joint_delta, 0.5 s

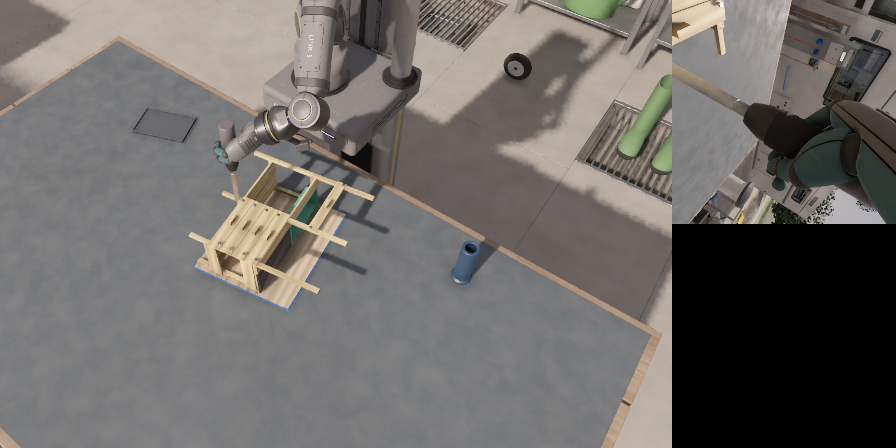R joints -51 18 -18 114 -67 66 50, 452 52 279, -6 -86 -50, 100 -2 -9, 0, tips 13 40 103, 17 47 103, 4 29 98. Torso joints 571. Base. Camera 972 724 1138, -48 -35 -81, -60 80 1

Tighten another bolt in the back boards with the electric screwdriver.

R542664482261567476390501t506514493i500490496m501498498 B500500500
